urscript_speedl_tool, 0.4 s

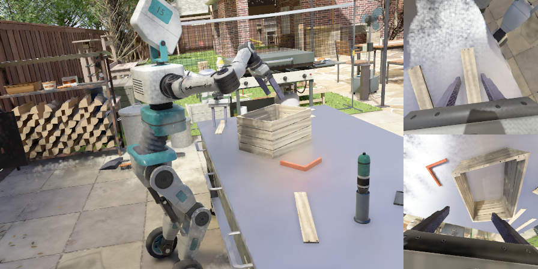R 316 326 1613, 48 86 14, -28 0 96, 128. L 55 591 2109, -5 97 -24, -98 0 19, 62. Base. Camera 1380, -3 29 96, 99 11 0

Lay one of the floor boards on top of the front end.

speedl(in_tool([0.000, 0.000, 0.000, 0.00, 0.00, 0.00]), a=5) # right
rq_move(0) # right
speedl(in_tool([-0.006, 0.003, 0.027, 0.00, 0.00, 0.00]), a=5) # left
rq_move(132) # left
set_base([0.000, 0.000, 0.000])
